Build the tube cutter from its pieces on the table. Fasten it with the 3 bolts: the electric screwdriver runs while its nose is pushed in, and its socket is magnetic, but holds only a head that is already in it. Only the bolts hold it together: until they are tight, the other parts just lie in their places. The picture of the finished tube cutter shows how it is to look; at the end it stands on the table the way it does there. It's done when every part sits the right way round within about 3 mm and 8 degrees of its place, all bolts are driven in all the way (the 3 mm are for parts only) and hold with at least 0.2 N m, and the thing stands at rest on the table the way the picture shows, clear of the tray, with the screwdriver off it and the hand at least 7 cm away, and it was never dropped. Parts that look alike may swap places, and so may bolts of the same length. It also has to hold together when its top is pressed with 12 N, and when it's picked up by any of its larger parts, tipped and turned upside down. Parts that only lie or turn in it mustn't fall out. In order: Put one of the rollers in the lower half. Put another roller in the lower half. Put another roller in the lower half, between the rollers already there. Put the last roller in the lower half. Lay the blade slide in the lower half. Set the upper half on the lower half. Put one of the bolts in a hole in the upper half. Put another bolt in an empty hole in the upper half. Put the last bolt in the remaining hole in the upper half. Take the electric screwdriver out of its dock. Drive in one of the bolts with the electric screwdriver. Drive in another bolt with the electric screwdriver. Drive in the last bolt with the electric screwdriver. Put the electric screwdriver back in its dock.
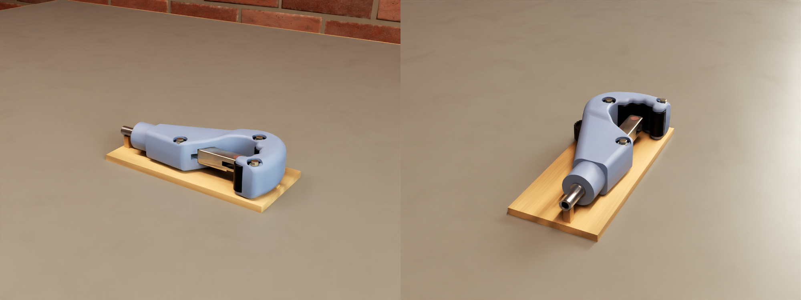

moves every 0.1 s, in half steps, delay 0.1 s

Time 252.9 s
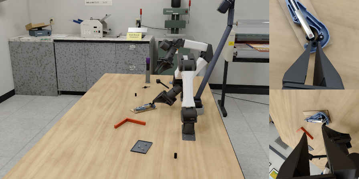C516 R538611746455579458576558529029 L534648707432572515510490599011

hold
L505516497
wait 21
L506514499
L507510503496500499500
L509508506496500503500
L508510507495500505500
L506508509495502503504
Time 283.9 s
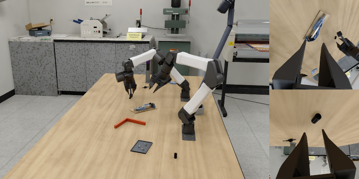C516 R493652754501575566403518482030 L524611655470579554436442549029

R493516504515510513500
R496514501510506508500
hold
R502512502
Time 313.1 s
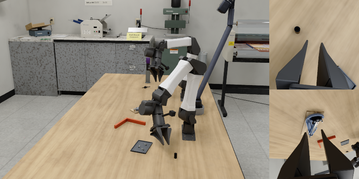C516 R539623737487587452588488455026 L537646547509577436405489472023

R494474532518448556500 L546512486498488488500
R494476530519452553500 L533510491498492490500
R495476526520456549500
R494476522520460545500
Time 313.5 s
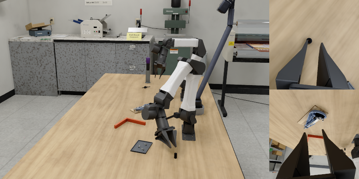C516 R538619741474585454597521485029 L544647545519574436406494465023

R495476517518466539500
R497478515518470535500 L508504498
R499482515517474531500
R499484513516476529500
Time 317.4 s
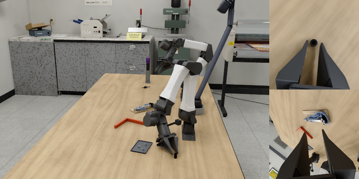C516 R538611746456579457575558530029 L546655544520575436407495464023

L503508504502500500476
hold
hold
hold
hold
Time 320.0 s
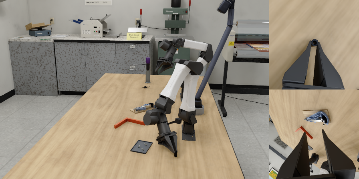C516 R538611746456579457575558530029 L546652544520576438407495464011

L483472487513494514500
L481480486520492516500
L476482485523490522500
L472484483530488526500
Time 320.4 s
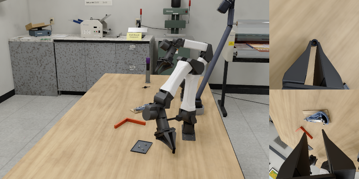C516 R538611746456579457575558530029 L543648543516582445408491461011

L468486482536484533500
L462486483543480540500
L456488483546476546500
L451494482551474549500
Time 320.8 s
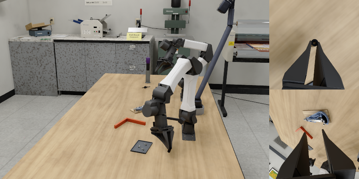C516 R538611746456579457575558530029 L538646540503594465415484450011

L448500478551472551500
L448502476552470553500
L450502474550468555500
L450504467550466555500
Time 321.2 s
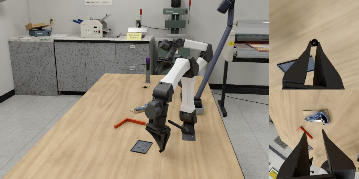C516 R538611746456579457575558530029 L529646537478597494430479431011

L453508461548466555500
L456514454546466556500
L461520451546466556500
L469524451541468551500
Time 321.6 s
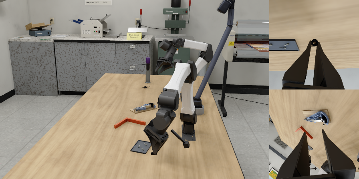C516 R538611746456579457575558530029 L521648532447584513452483414011

L478526454534472544500
L487530466525480532500
L494536481516488519500
L498534490508492511500
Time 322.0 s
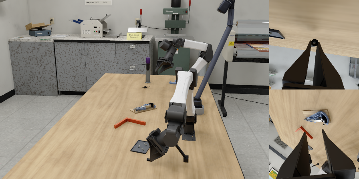C516 R538611746456579457575558530029 L518653526428566519467492406011

L499528494
L500522500
L502518502504498501504
hold
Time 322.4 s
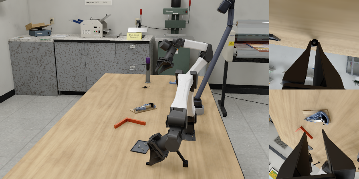C516 R538611746456579457575558530029 L517656525425564518469491405011

L501510504504500501515
L501508504504500501503
hold
hold
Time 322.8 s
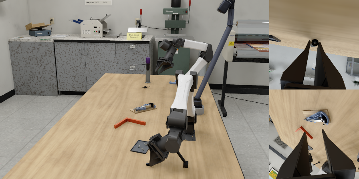C516 R538611746456579457575558530029 L518657525426564518469492405015

L500504502503500504508
L498494498501500504500
L497480496498500502500
L497468495
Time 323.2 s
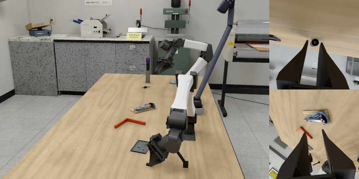C516 R538611746456579457575558530029 L517657525425564519469492405023

L498458492
L496454493
L495456495495500503500
L497464496
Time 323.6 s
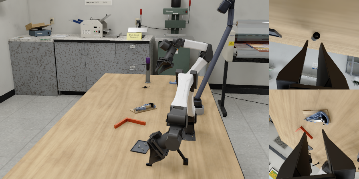C516 R538611746456579457575558530029 L517653525425564519469493405023

L499474496
hold
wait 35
L498484498500498498500
L497484505506494491500
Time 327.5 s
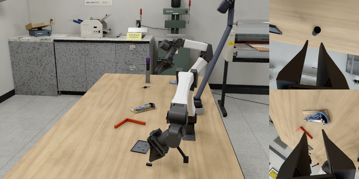C516 R538611746456579457576558530029 L517651525425564519469492405023

L502482510514486479500
L504476520524476466500
L509468525530466459500
L512460528533456452500
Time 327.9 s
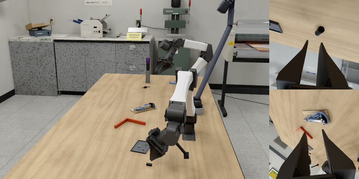C516 R538611746456579457576558530029 L518650527431569519476503403023

L516452529533450450500
L515448532530446447500
L515446532524442448500
L513448532520440449500
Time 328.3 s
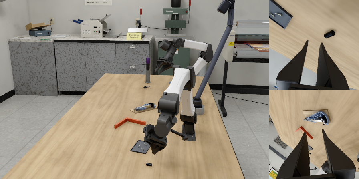C516 R538611746456579457576558530029 L520645532448583518508526404023

L511458532516438450500
L508472529512436450500
L505486523508434451505
L502492518502432453500
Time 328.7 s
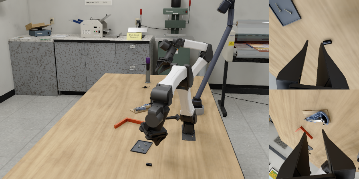C516 R538611746456579457576558530029 L522639538469594514550528418023

L497498513496432454500
L494502509493430457500
L491504506488430460500
L490504502482430463500
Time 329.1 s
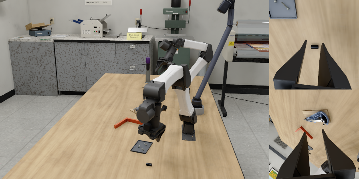C516 R538611746456579457576558530029 L522637540492600505583509446028

L487502497474430465500
L484502493471430467500
L483510489466432472500
L485524485462432475500
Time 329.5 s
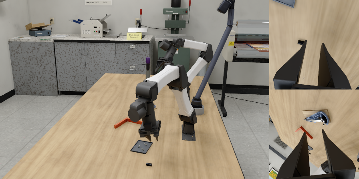C516 R538611746456579457576558530029 L521637540513599492598486485028

L486538481459434478500
L485550479455438481500
L487552478454442485500
L487550478453448489500
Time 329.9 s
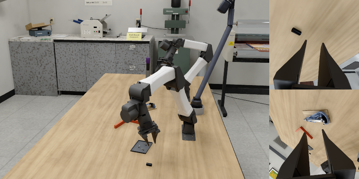C516 R538611746456579457576558530029 L518641537531592477593476528028

L487544478456456493500
L488538480460462494500
L490532482462468496500
L491526486467472497500
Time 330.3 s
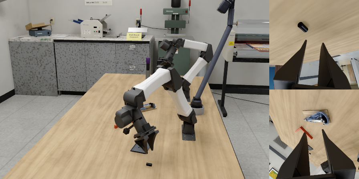C516 R538611746456579457576558530029 L515648532542583464580485558028

L493522487469476498500
L493522487471480500500
L494520489476484501500
L496518493482488500500
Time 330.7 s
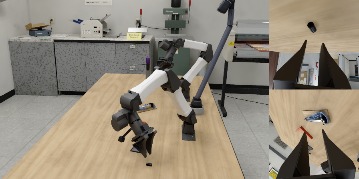C516 R538611746456579457576558530029 L514650530548575455570498572028

L497514496487492499500
L500512498
hold
hold
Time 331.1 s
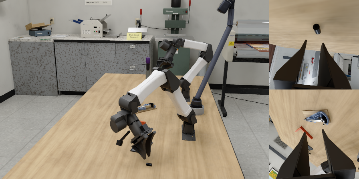C516 R538611746456579457576558530029 L513651528550572451566506575028

hold
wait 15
L504514501
L508518498501498496500
L510526498
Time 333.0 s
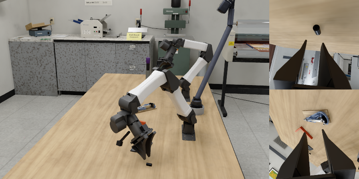C516 R538611746456579457576558530029 L513652528550572451565506575028

L512530498
L513534495
L513536495
L513532495
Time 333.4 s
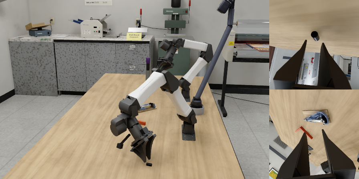C516 R538611746456579457576558530029 L514655528550572452565505576028

L512528498503500495500
L510524498
L510520498
L508518500
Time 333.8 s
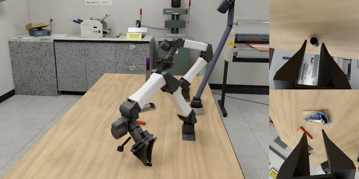C516 R538611746456579458576558530029 L515658527551572452565505576028

L507516503
hold
hold
L506512501504500497472
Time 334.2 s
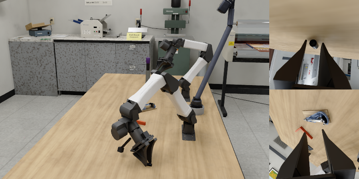C516 R538611746456579457576558530029 L515659527551572452565505576028

hold
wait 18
L504508501502500498500
L500490498500500500500
L495470497498500500500
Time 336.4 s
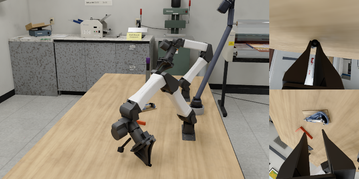C516 R538611746456579458576558530029 L515659527551572452565504576011

L488456502499502504500
L479450508500502508500
L469454517500504512500
L460460525500508512500
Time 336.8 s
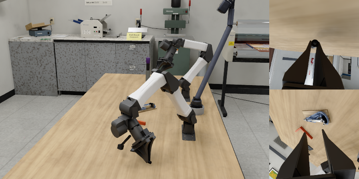C516 R538611746456579458576558530029 L514655529550573453566503575011

L454474534503510514500
L450484543505510513500
L442486555510512516500
L434486567510516518500
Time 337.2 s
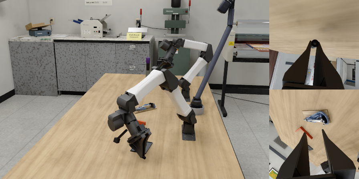C516 R538611746456579458576558530029 L507653535543577453569505572011

L425482583513518522500
L422482598515520523500
L423482610519522523500
L424482618521524522500
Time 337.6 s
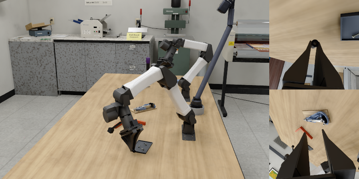C516 R538611746456579458576558530029 L495651549529585456576507564011

L429482621521524522500
L434480624521524522500
L439482627523524520500
L446482632524526519500
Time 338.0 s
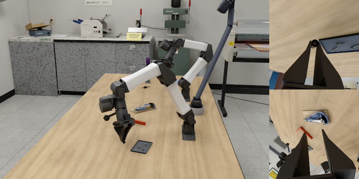C516 R538611746456579458576558530029 L483649569513593464584509554011

L452486635524526519500
L461488637524526517500
L470490639526526517500
L478492639528524515500
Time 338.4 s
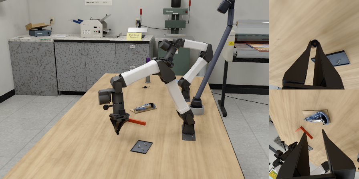C516 R538611746456579458576558530029 L475648592500597477590510542011

L487490642528526515500
L493488640527526513500
L503484640529526510500
L511482641529526510500
